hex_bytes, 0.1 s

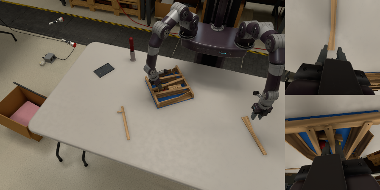R 72 1310 1116, 31 94 14, -40 0 92, 19. L 651 1237 784, 0 100 1, -100 0 -6, 33. Base. Camera 1372, -3 78 62, 100 4 0

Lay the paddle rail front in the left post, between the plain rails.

80080080080780B7FBE61800800800800800800A67800800800
